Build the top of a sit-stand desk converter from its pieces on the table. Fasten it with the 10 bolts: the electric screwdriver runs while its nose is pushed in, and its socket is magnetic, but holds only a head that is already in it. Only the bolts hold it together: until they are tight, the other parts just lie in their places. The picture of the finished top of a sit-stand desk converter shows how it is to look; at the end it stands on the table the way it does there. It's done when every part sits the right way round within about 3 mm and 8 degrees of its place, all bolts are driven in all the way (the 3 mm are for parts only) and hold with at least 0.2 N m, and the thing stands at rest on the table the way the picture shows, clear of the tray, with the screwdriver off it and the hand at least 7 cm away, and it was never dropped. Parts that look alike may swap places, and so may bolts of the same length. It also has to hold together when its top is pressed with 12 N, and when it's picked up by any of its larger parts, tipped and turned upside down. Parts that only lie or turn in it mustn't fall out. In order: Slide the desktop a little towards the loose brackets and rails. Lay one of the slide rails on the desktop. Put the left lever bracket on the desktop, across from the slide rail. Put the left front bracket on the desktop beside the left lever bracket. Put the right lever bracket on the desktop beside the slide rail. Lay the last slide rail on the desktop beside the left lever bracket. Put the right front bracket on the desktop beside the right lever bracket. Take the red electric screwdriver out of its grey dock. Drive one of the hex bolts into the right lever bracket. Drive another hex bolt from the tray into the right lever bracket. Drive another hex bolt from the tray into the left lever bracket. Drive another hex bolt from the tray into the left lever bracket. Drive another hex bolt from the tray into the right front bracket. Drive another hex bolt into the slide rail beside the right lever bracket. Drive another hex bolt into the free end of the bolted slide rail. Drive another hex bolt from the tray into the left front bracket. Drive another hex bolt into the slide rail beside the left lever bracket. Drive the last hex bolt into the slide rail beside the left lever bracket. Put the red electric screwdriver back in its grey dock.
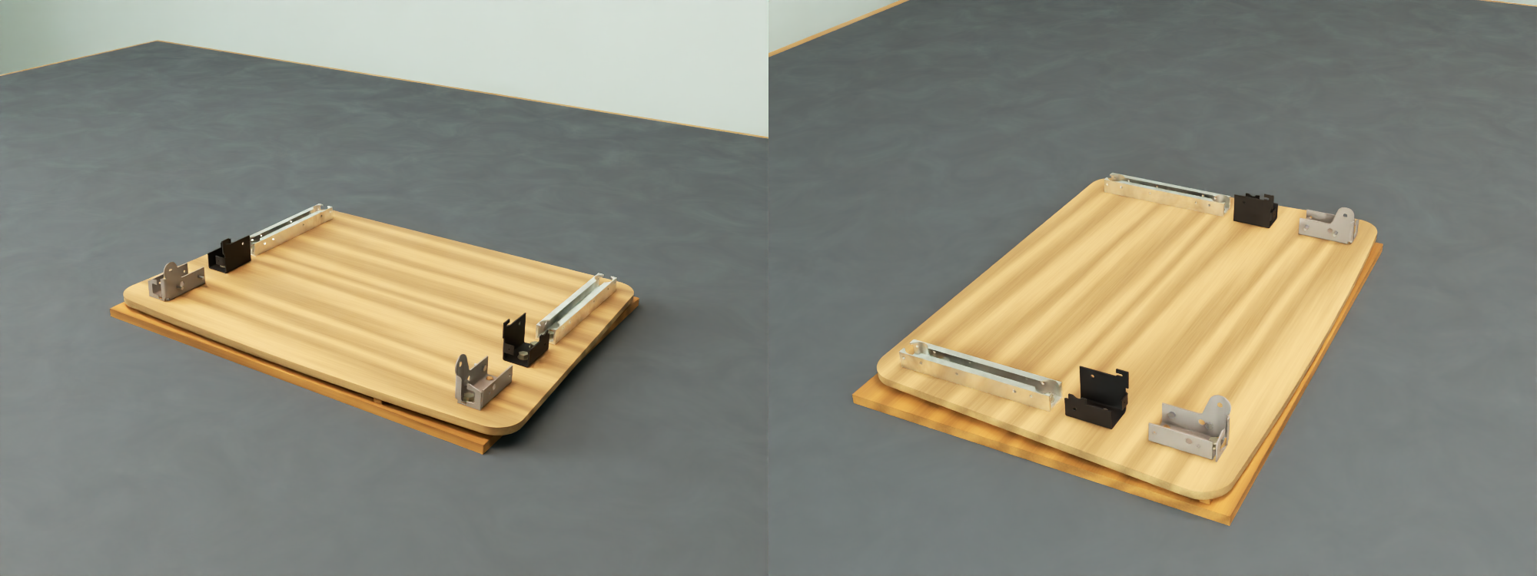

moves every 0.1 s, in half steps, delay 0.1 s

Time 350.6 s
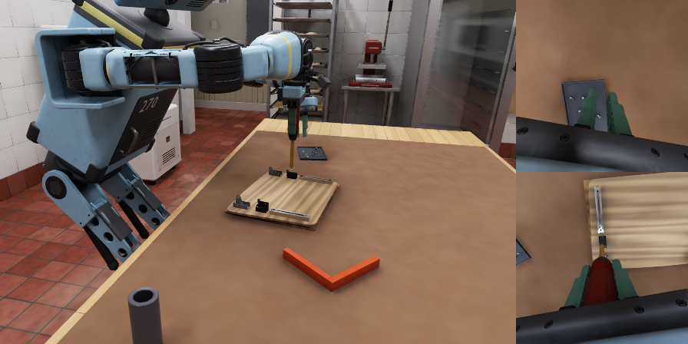C520 R527569519500600500477500403031e481520457 L541588576505598480407512535015e496543652

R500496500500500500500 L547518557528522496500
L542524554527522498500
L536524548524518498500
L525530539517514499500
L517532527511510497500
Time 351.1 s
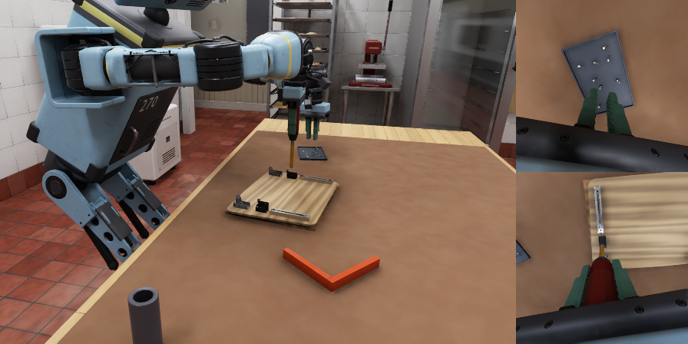C520 R527569519500600500477500403031e481519457 L552594591505600503416502554015e500541648

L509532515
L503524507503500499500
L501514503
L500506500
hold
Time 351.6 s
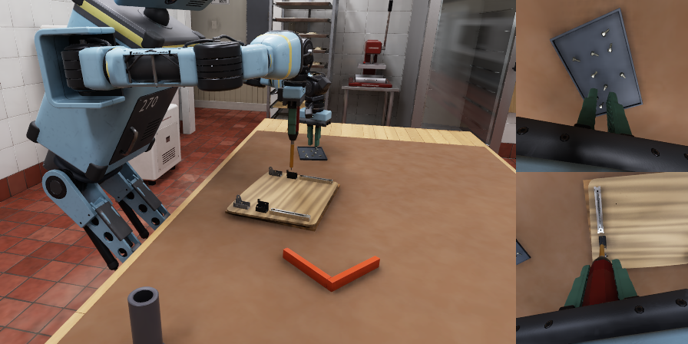C520 R527569519500600500477500403031e481519457 L554600594505600507418500557015e499543647

hold
hold
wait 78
L499498502500498500500
L499496502500494500500
L498494503500486500500
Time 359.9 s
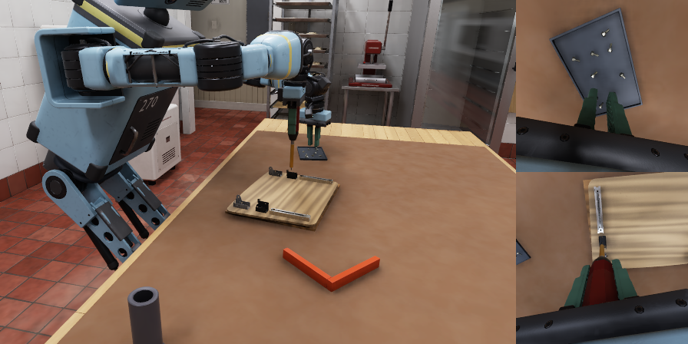C520 R527569519500600500477500403031e481519457 L554600594505600508417500555015e499543647

L496492507500478500500
L494488510500470500500
L491484511500466500500
L491484511500464500500
L493486512500462500500
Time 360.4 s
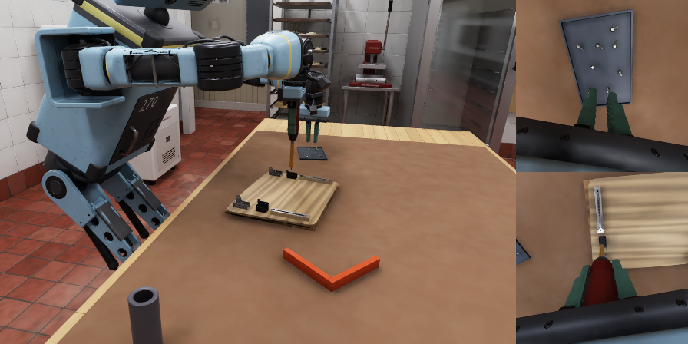C520 R527569519500600500477500403031e481519457 L552597596504600509406500533015e499543649

L493486512500462500500
L491488511500464500500
L491494511500468500500
L491502511500472500500
L493512507499478502500e498500508
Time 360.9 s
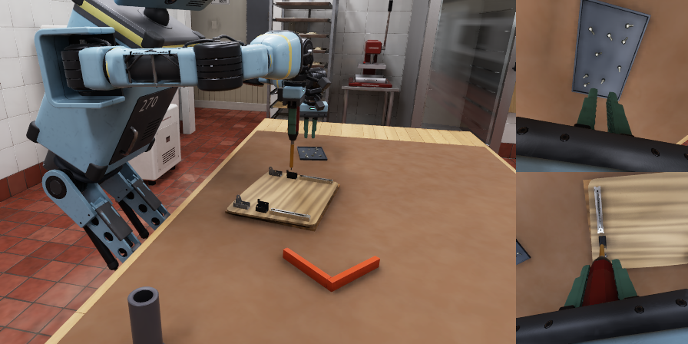C520 R527569519500600500477500403031e481519457 L550594600501600509400501500015e497542651

L494520506499486502500
L495524504500492500500
L497522501
L498516499
hold
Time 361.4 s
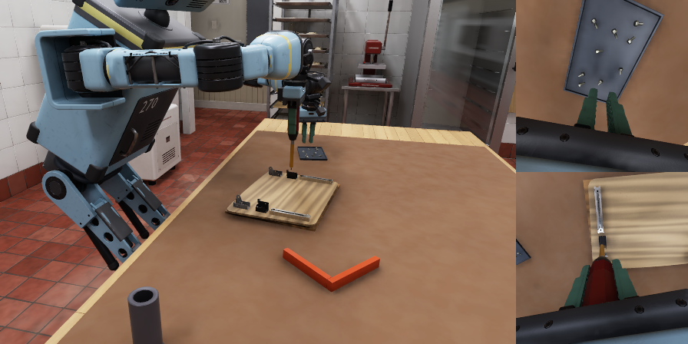C520 R527569519500600500477500403031e481519457 L549600601500600509400500490015e496544652

hold
L500500500
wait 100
L500500500500500500493
R500502500 L500500500500504500500
R498508499 L502502501500506500500
R498516499 L502506501500510500500
